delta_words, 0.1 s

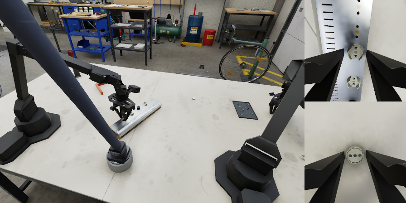R 677 558 647, 1 100 -1, 87 0 49, 29. L -136 520 556, 5 100 -3, -75 6 66, 31. Camera 571, 0 60 80, 100 -1 0

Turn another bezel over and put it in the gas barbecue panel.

R close 3 L right 0
